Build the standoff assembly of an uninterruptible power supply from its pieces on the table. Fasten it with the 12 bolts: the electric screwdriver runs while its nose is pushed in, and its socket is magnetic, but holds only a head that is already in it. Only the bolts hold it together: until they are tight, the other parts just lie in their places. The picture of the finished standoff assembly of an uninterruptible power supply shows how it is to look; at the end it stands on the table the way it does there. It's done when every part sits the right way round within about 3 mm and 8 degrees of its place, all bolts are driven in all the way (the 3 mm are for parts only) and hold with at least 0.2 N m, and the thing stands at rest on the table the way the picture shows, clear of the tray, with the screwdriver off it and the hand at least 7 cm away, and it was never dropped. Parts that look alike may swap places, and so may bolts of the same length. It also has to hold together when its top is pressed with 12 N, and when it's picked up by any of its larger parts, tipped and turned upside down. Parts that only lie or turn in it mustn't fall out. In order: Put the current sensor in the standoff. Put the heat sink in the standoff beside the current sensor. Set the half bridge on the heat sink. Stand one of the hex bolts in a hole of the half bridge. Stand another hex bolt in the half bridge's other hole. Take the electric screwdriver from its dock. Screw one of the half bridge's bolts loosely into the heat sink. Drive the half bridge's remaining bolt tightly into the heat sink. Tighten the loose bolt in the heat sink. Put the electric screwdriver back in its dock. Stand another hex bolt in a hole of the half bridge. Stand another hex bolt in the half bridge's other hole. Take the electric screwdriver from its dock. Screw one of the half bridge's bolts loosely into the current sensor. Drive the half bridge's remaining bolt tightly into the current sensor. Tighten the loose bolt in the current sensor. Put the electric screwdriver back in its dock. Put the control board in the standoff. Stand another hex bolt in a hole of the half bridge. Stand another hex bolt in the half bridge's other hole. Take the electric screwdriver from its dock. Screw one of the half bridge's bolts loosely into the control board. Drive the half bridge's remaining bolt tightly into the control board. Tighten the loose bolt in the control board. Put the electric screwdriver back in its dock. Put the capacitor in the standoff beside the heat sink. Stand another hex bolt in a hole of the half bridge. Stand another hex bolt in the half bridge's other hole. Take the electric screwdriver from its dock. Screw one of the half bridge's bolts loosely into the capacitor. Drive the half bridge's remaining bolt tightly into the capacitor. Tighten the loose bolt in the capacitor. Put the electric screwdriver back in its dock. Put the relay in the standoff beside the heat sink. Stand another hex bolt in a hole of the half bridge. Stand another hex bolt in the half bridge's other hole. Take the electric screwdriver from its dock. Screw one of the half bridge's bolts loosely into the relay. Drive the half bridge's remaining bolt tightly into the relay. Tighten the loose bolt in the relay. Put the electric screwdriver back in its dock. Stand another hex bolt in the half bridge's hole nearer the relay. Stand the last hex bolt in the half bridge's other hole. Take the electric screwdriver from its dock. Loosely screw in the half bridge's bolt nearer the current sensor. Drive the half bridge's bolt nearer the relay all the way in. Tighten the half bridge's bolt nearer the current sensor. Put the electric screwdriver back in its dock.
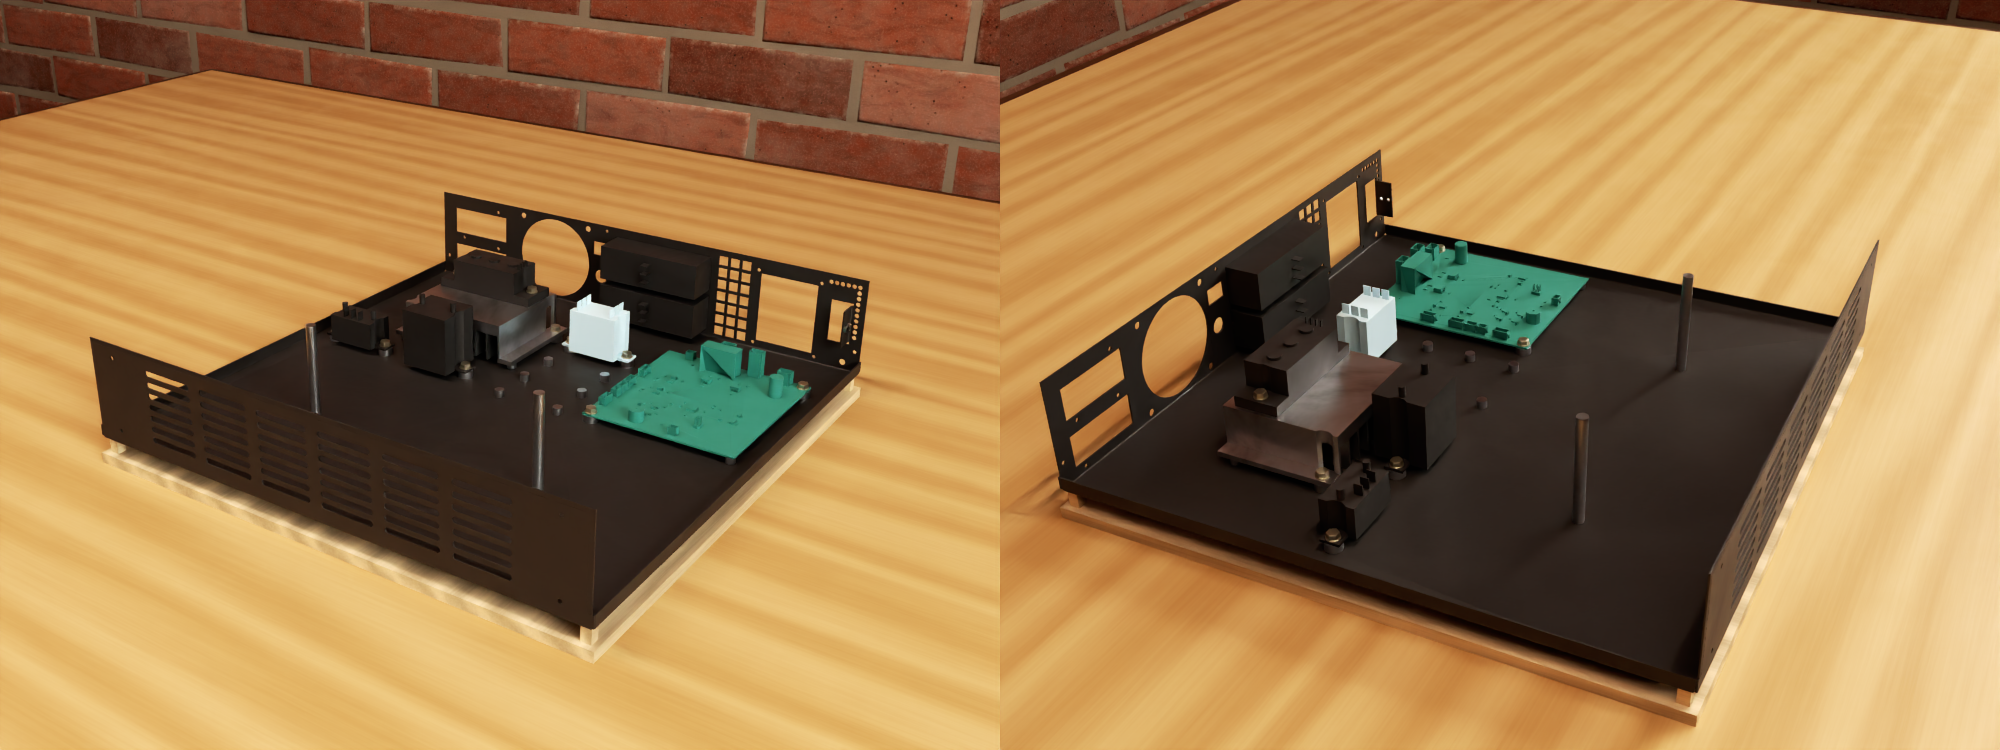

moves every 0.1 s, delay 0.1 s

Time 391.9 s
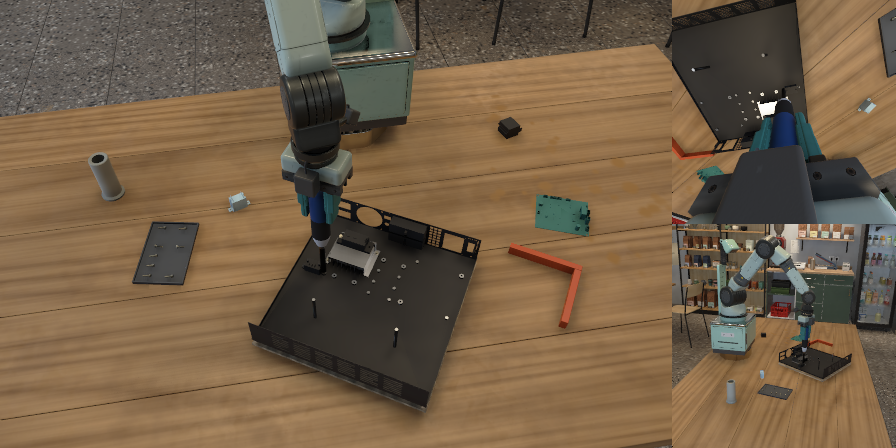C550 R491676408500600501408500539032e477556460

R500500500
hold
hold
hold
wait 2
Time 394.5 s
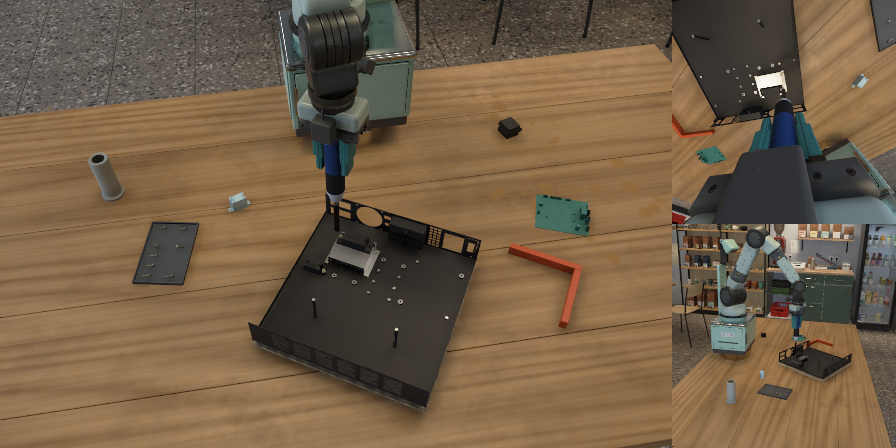C550 R497664422500600501408500539032e483545476

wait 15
R500500500
R502502500
R503503501
R503503501
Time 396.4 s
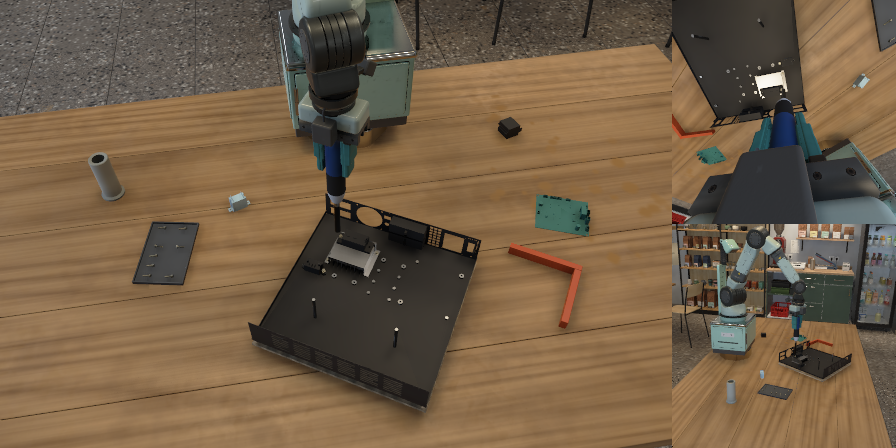C550 R498664422500600501408500539032e483546475

R502503500
R502503499
R502502499
R501501500
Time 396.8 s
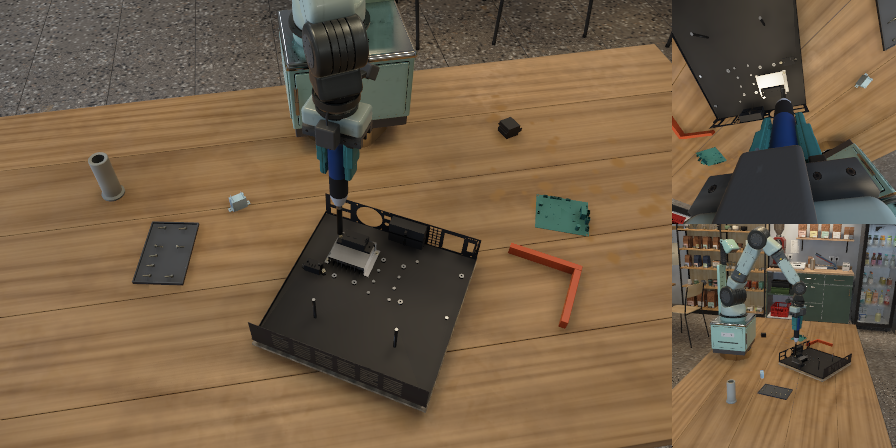C550 R499666422500600501408500539032e483546474

R500501500
R501501500
hold
R500500500
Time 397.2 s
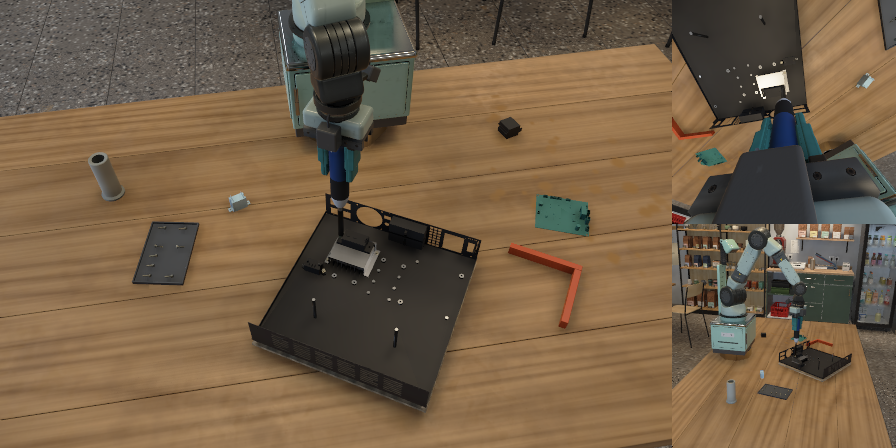C550 R499667422500600501408500539032e483547473

R500500500
R500500500
R500501500
R500501500
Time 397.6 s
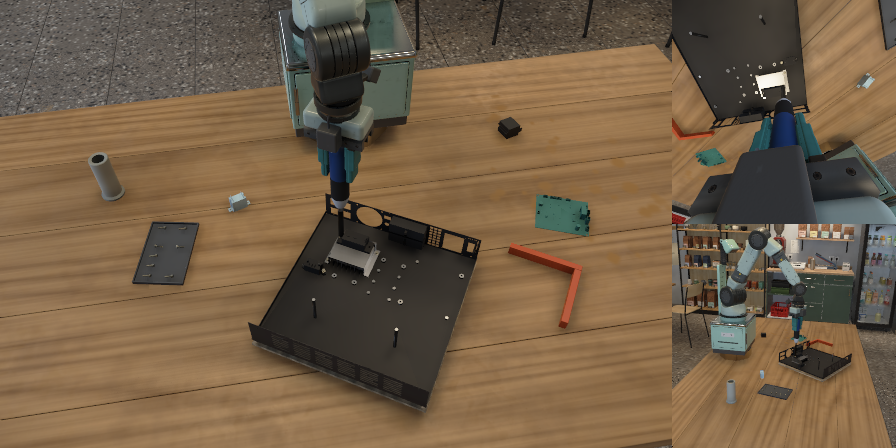C550 R499667422500600501408500539032e483547473

R500498500
hold
hold
hold
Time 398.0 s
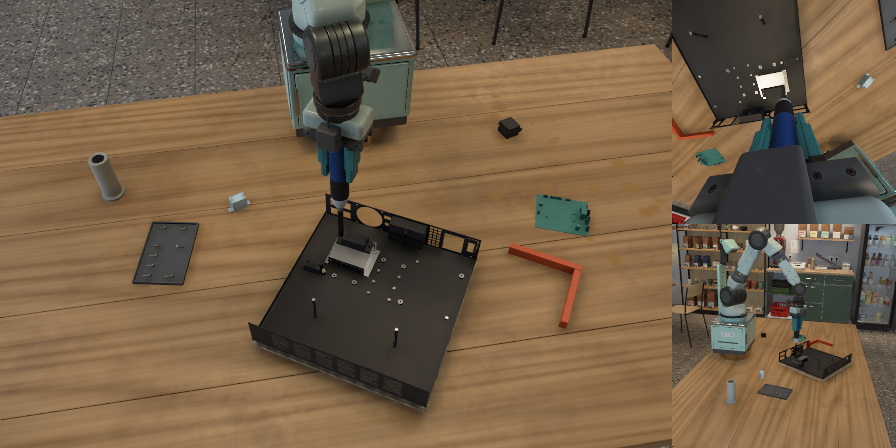C550 R499667422500600501408500539032e483547473

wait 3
R501500500
R501501500
R500501500500495500500
R498500501500483500500
R498499501500473500500
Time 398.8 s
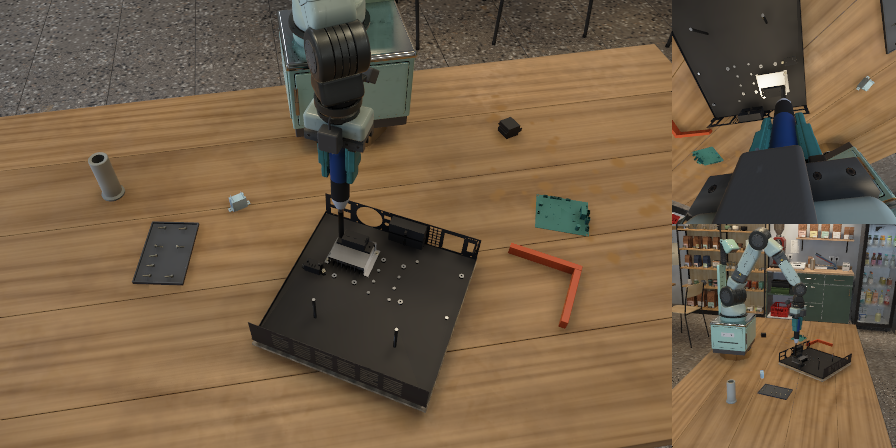C550 R499668422500600501407500536032e483547472

R500499502500470500500
R501499502500471501500
R502499501500471501500
R502499499501471501500
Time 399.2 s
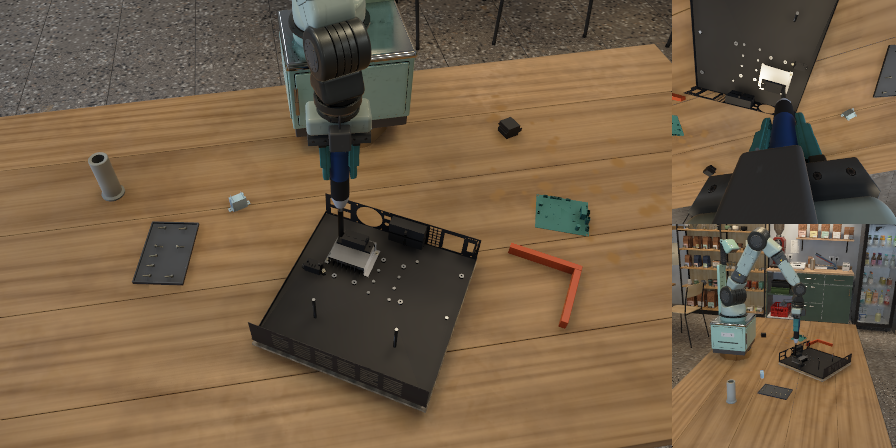C550 R499668423500600500401500489032e480547473

R501499498501470500500
R500500497501470499500
R499499497500471500500e486505497
R498499498499470500500
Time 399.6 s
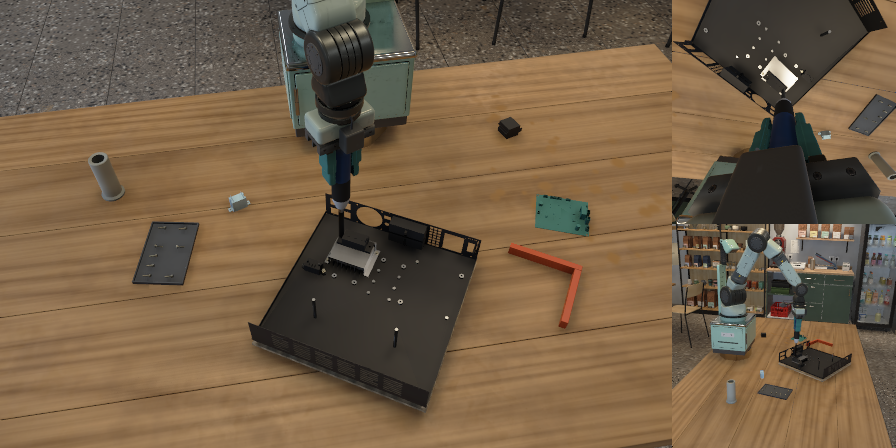C550 R499668422499600502416500446032e476549471

R497499499499470499500
R497499500499470500500
R498499501499471500500
R499499501499471501500
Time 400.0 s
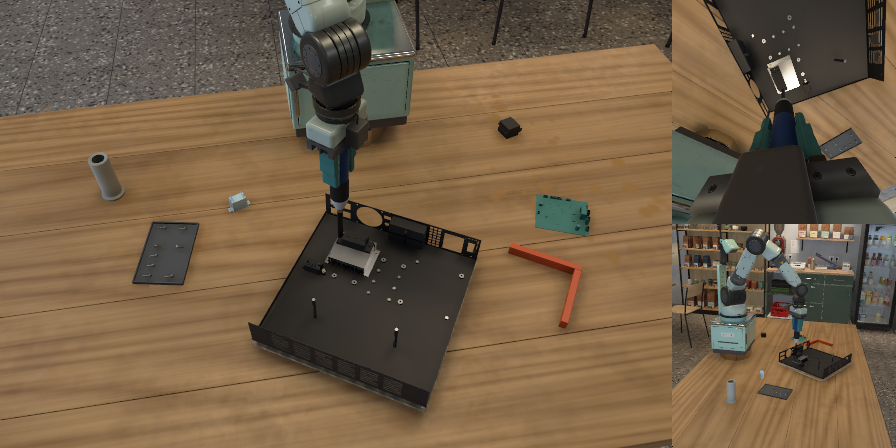C550 R499668422500600501449501414032e470551471

R501500501499470501500
R502500500500476501500
R501499499500488501500
hold
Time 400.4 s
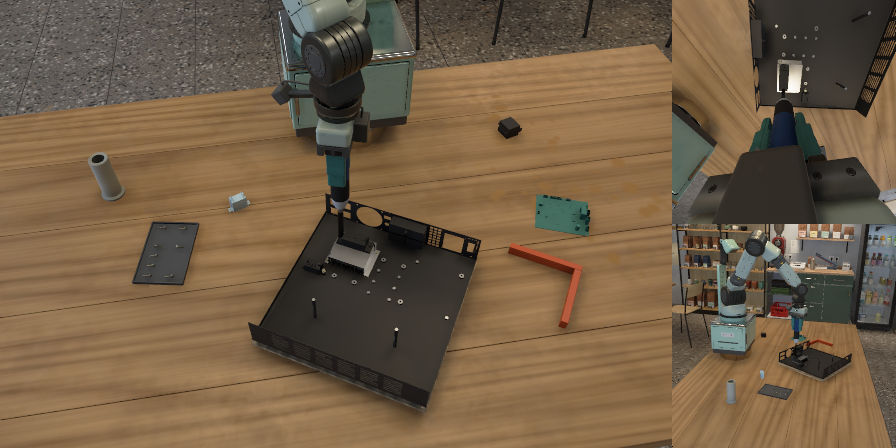C550 R499668422499600501485501401032e466552470

hold
hold
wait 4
R500498500
R500495500
